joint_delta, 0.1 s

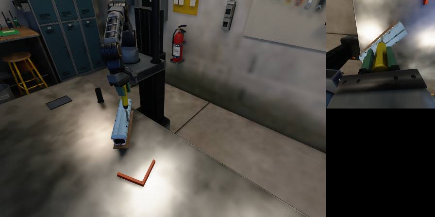R joints -45 44 69 11 61 116, 449 440 1047, -5 19 -98, 97 26 1, 30. Torso joints 565. Base. Camera 835 1017 1476, -60 -51 -62, -66 75 2

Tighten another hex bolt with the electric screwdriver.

R500503503502493496485 B500500500
